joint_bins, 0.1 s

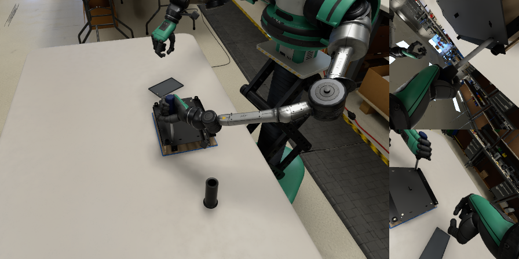R joints 17 61 -13 125 56 -72 20, 448 -252 227, 0 0 -100, 95 32 0, 2, tips 18 34 106, 18 60 108, 7 44 74, -10 40 66, -21 39 60. L joints 62 37 -83 75 -1 24 -29, 624 20 185, 89 -44 -9, 45 89 13, 0, tips 35 -64 102, 20 -38 67, 5 -37 67, -9 -33 63, -22 -32 60. Torso joints 309. Base. Camera 865 750 819, -36 -64 -68, -88 48 1

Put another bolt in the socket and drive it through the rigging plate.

128 128 128 128 128 128 128 7 128 128 128 128 128 128 128 128 128 128 128 128 128 128 128 128 128 128 128 128 128 128 0 128 128 128 128 128 128 128 128 128 128 128 128 128 128 128 128 128 128 128
